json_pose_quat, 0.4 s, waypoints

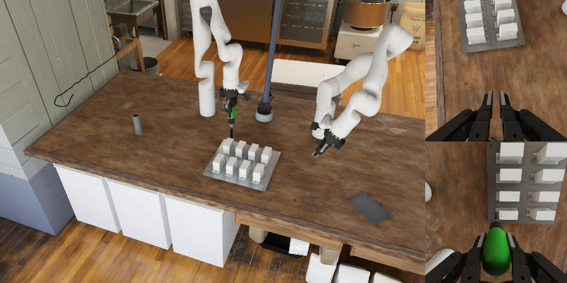R 316 -94 219, 0 2 -100, 100 -2 0, 34. L 459 342 201, -7 -41 -91, -99 17 0, 11. Camera 1689 368 1190, -72 -30 -62, -36 93 -3
{"right": {"position": [0.316, -0.094, 0.219], "rotation": [0.005, -0.713, -0.701, -0.005], "gripper": 0.034}, "left": {"position": [0.459, 0.342, 0.201], "rotation": [0.164, 0.629, -0.748, 0.136], "gripper": 0.011}}

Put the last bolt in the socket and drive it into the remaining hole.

{"right": {"position": [0.318, -0.093, 0.215], "rotation": [0.005, -0.714, -0.700, -0.007], "gripper": 0.025}, "left": {"position": [0.459, 0.342, 0.200]}}
